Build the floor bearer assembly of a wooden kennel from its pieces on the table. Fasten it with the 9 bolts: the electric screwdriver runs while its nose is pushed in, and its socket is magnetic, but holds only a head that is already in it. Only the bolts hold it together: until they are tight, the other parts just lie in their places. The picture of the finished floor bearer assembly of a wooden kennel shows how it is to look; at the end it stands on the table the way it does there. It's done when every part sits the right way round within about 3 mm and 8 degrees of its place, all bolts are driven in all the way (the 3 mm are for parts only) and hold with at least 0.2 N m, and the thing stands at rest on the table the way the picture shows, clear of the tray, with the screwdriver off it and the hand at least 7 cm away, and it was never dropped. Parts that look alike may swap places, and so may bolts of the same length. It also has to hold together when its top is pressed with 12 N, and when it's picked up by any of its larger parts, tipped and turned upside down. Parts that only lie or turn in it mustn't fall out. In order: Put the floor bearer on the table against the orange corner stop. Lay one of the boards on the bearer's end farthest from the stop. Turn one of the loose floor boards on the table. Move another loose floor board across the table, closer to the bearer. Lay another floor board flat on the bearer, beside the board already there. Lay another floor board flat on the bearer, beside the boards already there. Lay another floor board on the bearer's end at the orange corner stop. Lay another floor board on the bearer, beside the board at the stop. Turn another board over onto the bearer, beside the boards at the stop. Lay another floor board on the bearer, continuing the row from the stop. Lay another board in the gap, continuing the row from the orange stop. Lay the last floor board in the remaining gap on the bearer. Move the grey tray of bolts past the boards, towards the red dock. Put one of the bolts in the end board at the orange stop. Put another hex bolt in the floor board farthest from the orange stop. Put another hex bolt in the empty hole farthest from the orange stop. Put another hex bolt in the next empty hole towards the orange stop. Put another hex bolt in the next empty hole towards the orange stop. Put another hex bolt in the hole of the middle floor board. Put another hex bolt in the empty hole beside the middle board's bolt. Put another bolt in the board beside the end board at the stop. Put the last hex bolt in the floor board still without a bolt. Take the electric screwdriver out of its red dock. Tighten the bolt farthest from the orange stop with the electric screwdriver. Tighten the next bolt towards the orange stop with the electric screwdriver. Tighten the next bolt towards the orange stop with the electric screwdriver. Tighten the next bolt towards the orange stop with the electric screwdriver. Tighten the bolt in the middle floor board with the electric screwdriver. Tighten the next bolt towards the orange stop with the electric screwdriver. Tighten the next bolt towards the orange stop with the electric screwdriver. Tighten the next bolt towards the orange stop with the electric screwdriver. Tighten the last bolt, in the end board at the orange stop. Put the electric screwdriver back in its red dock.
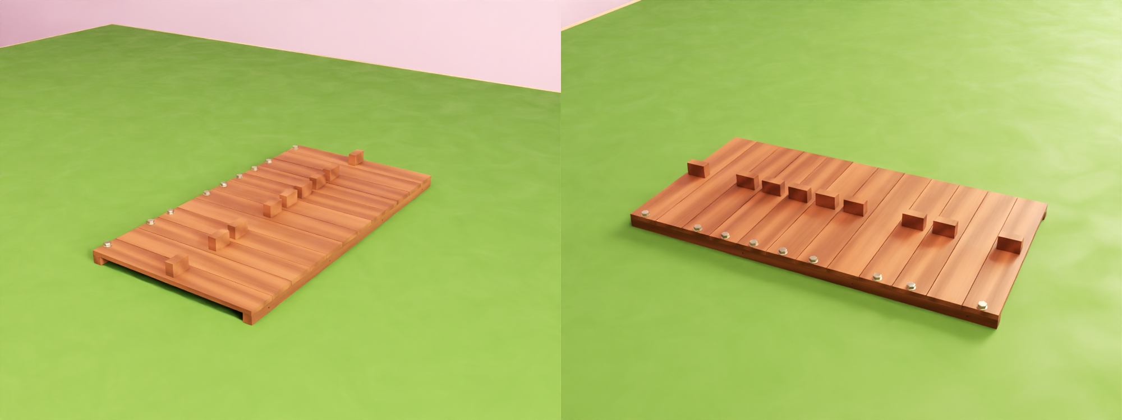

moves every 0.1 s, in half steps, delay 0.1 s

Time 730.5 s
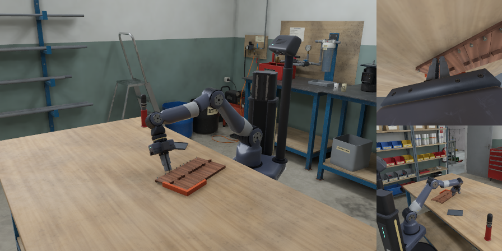C517 R478661590528587460582500557006e531594659

hold
R500502502500500502500
R500504502
hold
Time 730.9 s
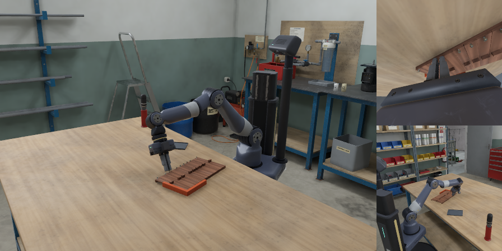C517 R478661590527587460582501557006e532593660

hold
hold
hold
hold
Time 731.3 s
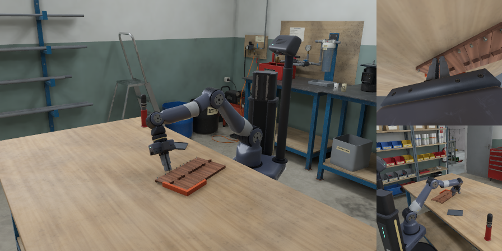C517 R478661590527587460582501557006e532593660

hold
hold
hold
hold
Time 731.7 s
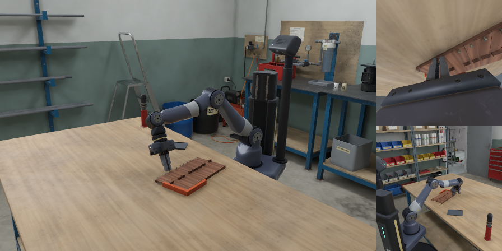C517 R478661590527587460582501557006e532593660

R500502502
R500498502
R500494502
R502494502
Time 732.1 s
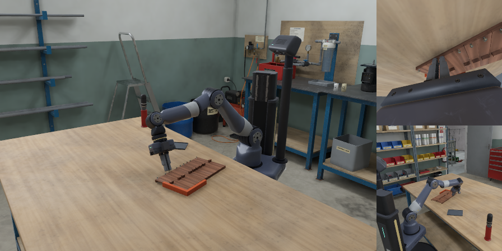C517 R478660590527588460582500557006e532593660

hold
hold
hold
hold
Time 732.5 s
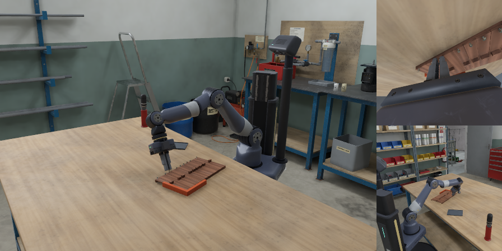C517 R478660590527588460582500557006e532593660

R502500502
hold
R500500500
R500500500
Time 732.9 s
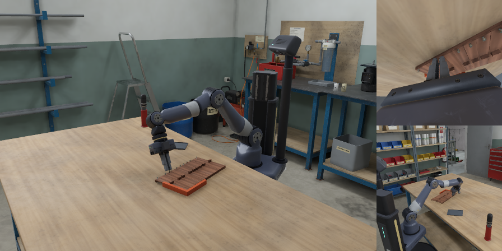C517 R478660590527588460582500557006e532593660

hold
R502500502
R500500502
R500500502
hold
R500502502
hold
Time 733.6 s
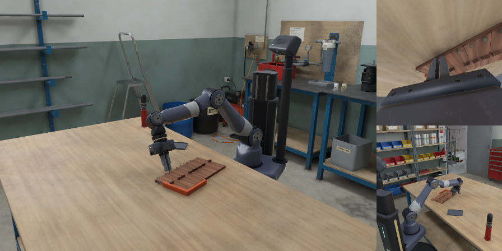C517 R478661590527588460582500557006e532593660

R500502500
R500500500
R500500500
hold
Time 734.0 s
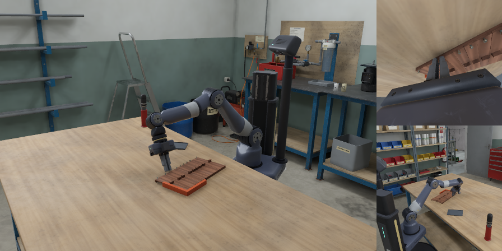C517 R478661590527588460582500557006e532594659

hold
hold
hold
hold
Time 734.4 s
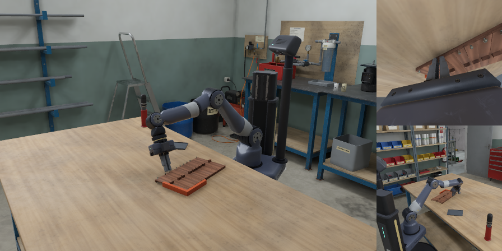C517 R478662590527588460582500557006e531594659

hold
hold
hold
hold
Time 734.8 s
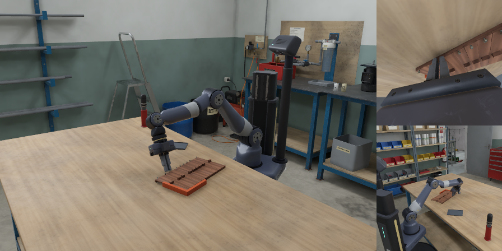C517 R478662590527588460582500557006e531594659

hold
hold
hold
hold
